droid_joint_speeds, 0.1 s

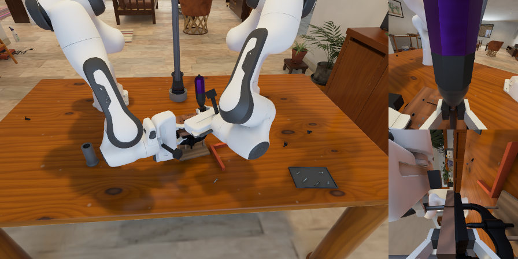R joints 3 40 19 118 79 81 -65, 470 15 133, -40 92 0, 0 0 -100, 34. L joints 0 35 17 108 42 107 38, 435 86 205, -88 -47 -9, -48 87 10, 10. Camera 1118 3 669, -78 6 -63, 7 100 1

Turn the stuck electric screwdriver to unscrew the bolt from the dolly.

[0.00, 0.00, 0.00, 0.00, 0.00, 0.00, 0.00, 1.00, -0.13, -0.25, -0.04, 0.47, 0.52, -0.35, -0.05, 1.00]
